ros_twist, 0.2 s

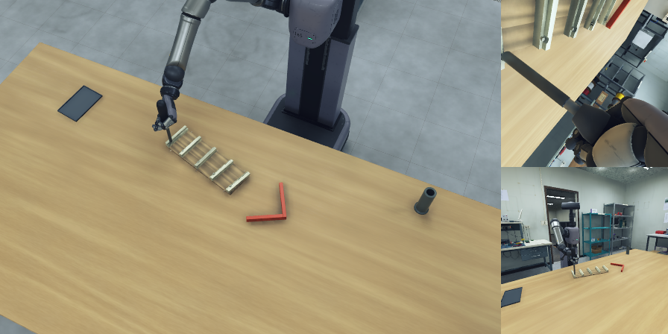R 678 -299 139, 84 -38 -38, 39 92 -7, 0, tips 12 40 100, 19 37 103, 4 31 98, -9 34 66. Base. Camera 1461 460 1552, -47 -24 -85, -44 90 -1

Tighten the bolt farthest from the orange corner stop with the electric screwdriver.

twist: {linear: {x: 0.002, y: -0.004, z: -0.007}, angular: {x: 0.00, y: 0.00, z: 0.00}}
gripper: {position: 0.000}
thumb: {thumb_x: 0.000, thumb_y: 0.000, thumb_z: 0.000}
index: {index_x: 0.000, index_y: 0.000, index_z: 0.000}
middle: {middle_x: 0.000, middle_y: 0.000, middle_z: 0.000}
ring: {ring_x: 0.000, ring_y: 0.000, ring_z: 0.000}
cmd_vel: {linear: {x: 0.000, y: 0.000}, angular: {z: 0.00}}
